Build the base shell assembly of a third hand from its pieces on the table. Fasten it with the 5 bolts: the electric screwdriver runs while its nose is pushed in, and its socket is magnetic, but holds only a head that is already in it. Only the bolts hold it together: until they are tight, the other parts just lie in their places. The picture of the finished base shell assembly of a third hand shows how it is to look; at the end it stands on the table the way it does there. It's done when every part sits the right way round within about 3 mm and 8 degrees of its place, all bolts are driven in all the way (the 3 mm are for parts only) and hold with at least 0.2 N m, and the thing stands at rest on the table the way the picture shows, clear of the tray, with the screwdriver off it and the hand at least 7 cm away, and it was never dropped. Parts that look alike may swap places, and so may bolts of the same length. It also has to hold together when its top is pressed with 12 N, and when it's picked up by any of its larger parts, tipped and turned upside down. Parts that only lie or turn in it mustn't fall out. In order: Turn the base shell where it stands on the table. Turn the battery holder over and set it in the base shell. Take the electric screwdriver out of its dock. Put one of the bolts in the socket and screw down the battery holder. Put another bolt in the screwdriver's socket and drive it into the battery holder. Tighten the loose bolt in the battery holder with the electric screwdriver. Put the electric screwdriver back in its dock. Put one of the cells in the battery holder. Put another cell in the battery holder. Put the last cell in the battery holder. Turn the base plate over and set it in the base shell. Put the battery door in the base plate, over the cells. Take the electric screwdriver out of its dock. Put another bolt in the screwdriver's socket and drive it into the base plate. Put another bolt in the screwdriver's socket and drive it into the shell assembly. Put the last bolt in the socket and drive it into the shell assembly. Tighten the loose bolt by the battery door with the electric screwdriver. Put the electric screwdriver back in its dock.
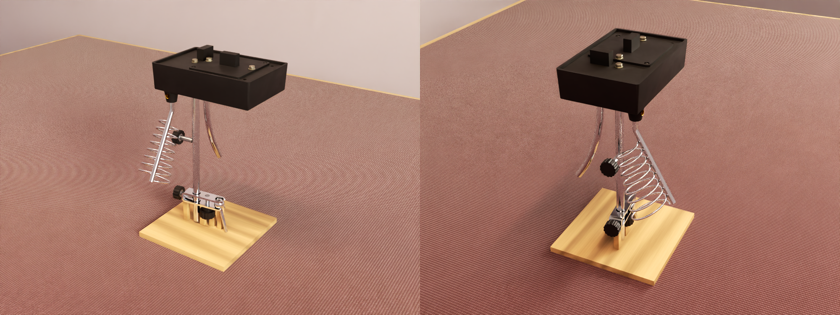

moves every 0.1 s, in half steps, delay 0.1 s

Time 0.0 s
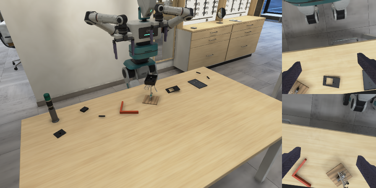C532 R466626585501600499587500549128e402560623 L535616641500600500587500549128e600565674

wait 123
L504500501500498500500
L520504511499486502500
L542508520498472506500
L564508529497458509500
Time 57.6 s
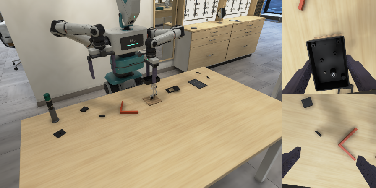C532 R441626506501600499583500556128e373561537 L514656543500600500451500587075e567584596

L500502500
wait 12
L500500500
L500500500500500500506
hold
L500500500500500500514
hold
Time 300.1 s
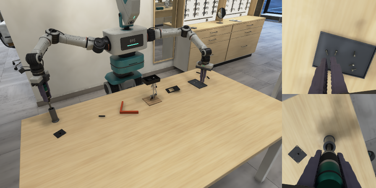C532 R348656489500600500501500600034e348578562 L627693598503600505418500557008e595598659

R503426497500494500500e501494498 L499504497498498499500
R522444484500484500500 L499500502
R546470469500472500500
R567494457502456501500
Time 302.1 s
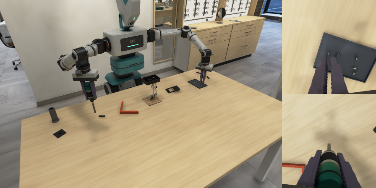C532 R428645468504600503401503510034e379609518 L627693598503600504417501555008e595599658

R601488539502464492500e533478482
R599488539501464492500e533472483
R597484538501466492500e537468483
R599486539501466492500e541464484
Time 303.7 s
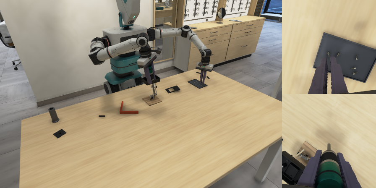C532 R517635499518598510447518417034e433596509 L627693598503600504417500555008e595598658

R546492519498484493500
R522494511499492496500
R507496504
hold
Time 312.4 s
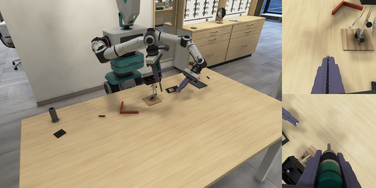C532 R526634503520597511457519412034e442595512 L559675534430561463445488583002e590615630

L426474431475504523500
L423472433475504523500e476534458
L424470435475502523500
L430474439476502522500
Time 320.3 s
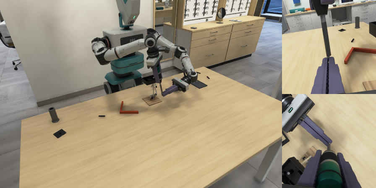C532 R527638506520597511457519412034e442598512 L532666510415524453452500587002e578630613

R505500504
R505498504497500501500
R509498505496500507500
R514498509491500514500
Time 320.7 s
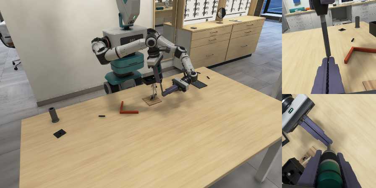C532 R528638506519598510457518412034e443597512 L532666510415525453451500587002e578630613

R517496512490500518500
R515496511490500518500
R514498509490500518500
R515498507491502516500
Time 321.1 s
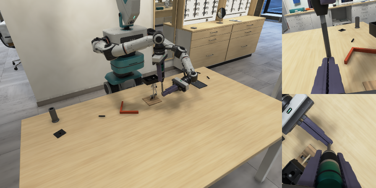C532 R531637508507600504455506411034e454592517 L532666510415525453452500587002e578630613

R511498506492516510500
R503498503497530503500
R498498499500538500500
R498500499501538498500
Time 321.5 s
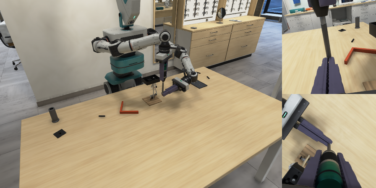C532 R533637509499600499442498419034e461590522 L532666510415524453452500587002e578630613

R500500500500538500500
R501500498500538500500
R499498497500538500500
R498498499500538500500
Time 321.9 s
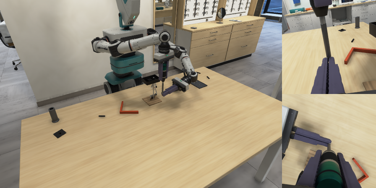C532 R532637509499600499423499437034e461590522 L532666510415524453451500587002e578630613

R500498500500538500500
R500500500500538500500
R500500500500538500500
R500500500500538500500
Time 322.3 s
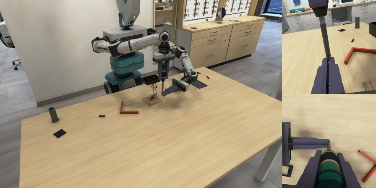C532 R532637509499600500407499462034e461590522 L532666510415524453452500587002e578630613

R499498502500538500500
R499498502500536500500
R499498502500536500500
R500500500500538500500
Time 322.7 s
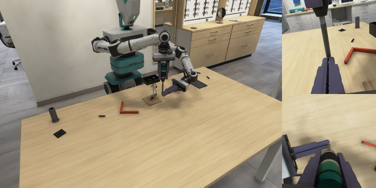C532 R531637509499600500400499490034e460590522 L532666510415525453452500587002e578630613

R500500500499538502500
R500500500499538502500
R502500501500538500500
R500500500500536500500
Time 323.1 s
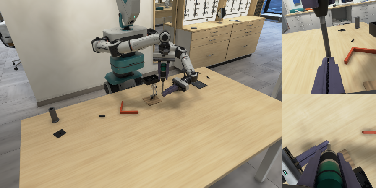C532 R531637509499600500402499520034e461590522 L532666510415525453452500587002e578630613

R500500500500522500500
hold
hold
hold
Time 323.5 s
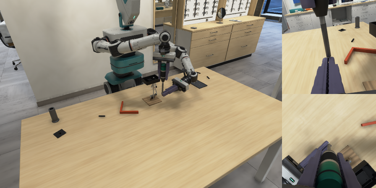C532 R531638509499600500407499536034e461590522 L532666510415525453451500587002e578630613

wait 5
R500496500500496500500
R498488499501490498500
R494484498502472494500
R489488496503448491500
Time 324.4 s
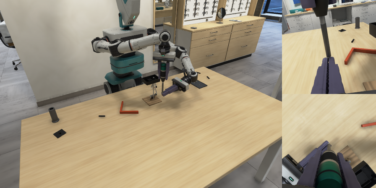C532 R531637509499600501406499533034e461589522 L532666510415524453452500587002e578630613

R484494492504430489500
R484496491502420486500
R486494491501414484500
R484494492497412482500
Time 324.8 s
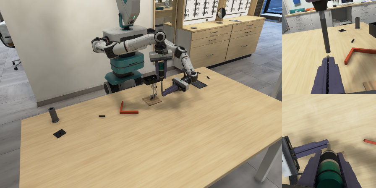C532 R529635507507600504402507484034e453591517 L532666510415524453452500587002e578630613

R484494492496414482500 L500502500
R484494492494418481500
R485494493495430484500
R489494494496448488500
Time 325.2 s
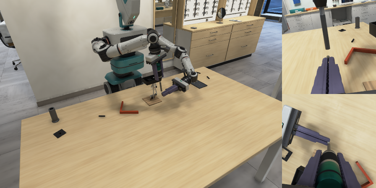C532 R526635505516598508434517427034e445594513 L532666510415524453452500587002e578630613

R493496496496468492500
R496498499497486495500
hold
hold
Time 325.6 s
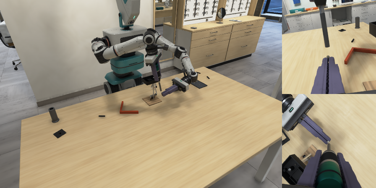C532 R525634504520597511457519412034e441595511 L532666510415524453452500587002e578630613

hold
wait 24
R502498501
R504502499499500502500
R506508500
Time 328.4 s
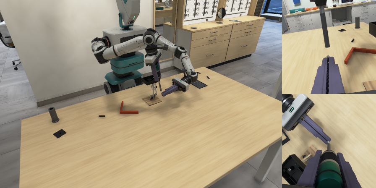C532 R525634504521597511457519412034e441595512 L532666510415524453452500587002e578630613

R508510502
R507508504
R503508503
R501508503
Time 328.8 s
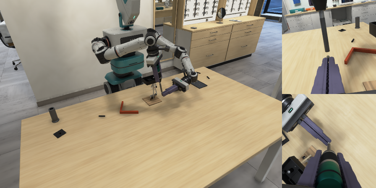C532 R527636505520598510457518412034e443596512 L532666510415524453452500587002e578630613

R500508500
R500506500
R502504501 L500498500
R502502501
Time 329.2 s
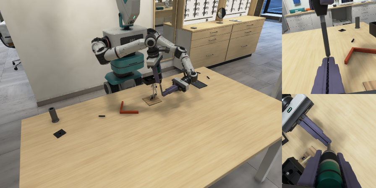C532 R527638505520597510457518412034e442597512 L532666510415524453452500587002e578630613

R504502501
R505502504499500502500
R508500507495500509500
R511496510491498516500
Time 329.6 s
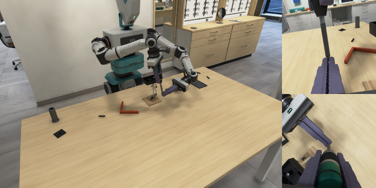C532 R528639505519598510457518412034e443597512 L532666510415525453452500587002e578630613

R515494511490498518500
R515494511489500520500
R516496509492500518500
R514498509492504516500
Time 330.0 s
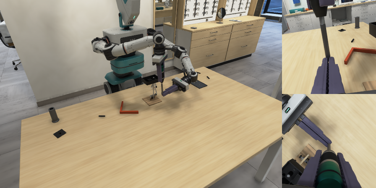C532 R531638507506600502456505411034e454592518 L532666510415524453452500588002e578630613

R509498505495518509500
R501498503499532502500
R498498499502538501500
R499498502502538501500
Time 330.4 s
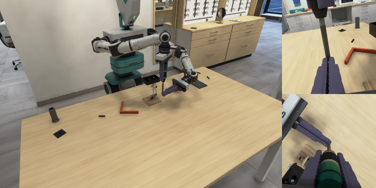C532 R533638508499600499441498419034e461590522 L532666510415524453452500588002e578630613

R501498503500538500500
R501498503500538500500e498488499
R499498502502538501500
R497498501502538501500
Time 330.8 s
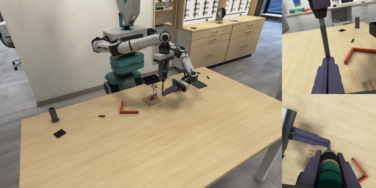C532 R532638508498600499422498437034e461589522 L532666510415524453452500588001e578629613

R499500502502538501500
R501498503500538500500 L500500500
R499498504500538500500
R499498502503538499500
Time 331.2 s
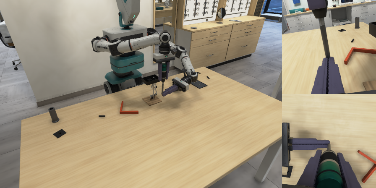C532 R532638508498600499406498466034e461588522 L532666510415524453452500588001e577629613

R500498500503538499500
R500498500502538501500
R501498503502538501500
R499498502500538500500
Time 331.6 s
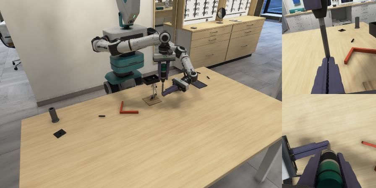C532 R531638508499600500400499495034e461588522 L532666510415524453452500588001e577629613

R499498502500536500500
R500498500502538501500
R500498500502538501500
R499498502500534500500
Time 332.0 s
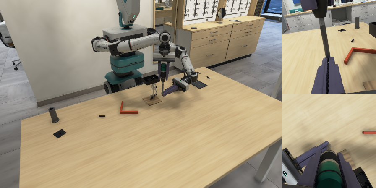C532 R531638509499600501403499524034e461588522 L532666510415524453452500588002e577629613

R499498502501520498500
R500498500
R500500500502500501500
hold
